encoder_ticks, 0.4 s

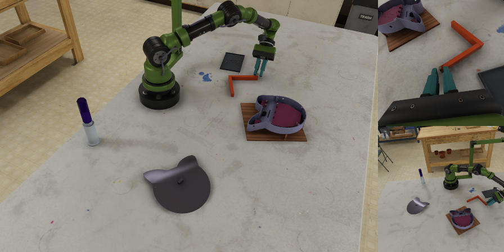R joints -49 68 18 55 -86 128 -68, 326 322 25, 6 -73 -68, -100 -5 -4, 15. Camera 542 -841 811, -31 64 -70, 90 44 1
1493,2821,2254,2677,1065,3500,1276,15

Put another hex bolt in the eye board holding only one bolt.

1564,2777,2350,2758,1084,3410,1371,15
